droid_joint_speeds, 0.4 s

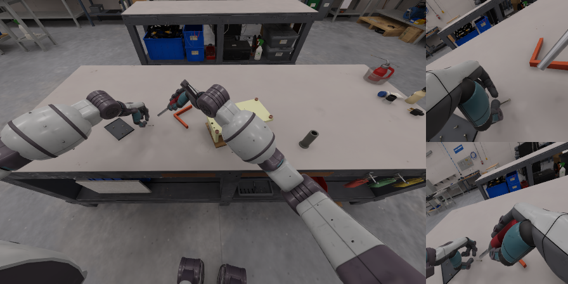R joints 68 11 -49 107 28 -60 80, 701 257 182, -4 80 -60, 100 4 -2, 23, tips 21 35 153, 33 79 155, 8 79 154. L joints 50 68 -32 106 47 -54 45, 706 451 29, 3 -10 -99, -99 -15 -1, 0, tips 24 -44 133, 27 -72 136, 8 -54 93. Torso joints 417. Base. Head 8 54. Camera 216 10 599, 58 8 -81, 14 -99 0

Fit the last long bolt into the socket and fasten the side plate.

[0.00, 0.00, 0.00, 0.00, 0.00, 0.00, 0.00, 0.93, 0.000, 0.000, 0.000, 0.000, 0.000, 0.000, 0.000, 0.000, 0.000, -0.02, -0.07, -0.02, -0.02, -0.09, 0.01, 0.03, 1.00, 0.000, 0.000, 0.000, 0.000, 0.000, 0.000, 0.000, 0.000, 0.000, 0.000, 0.000, 0.000, 0.000, 0.00, 0.00]
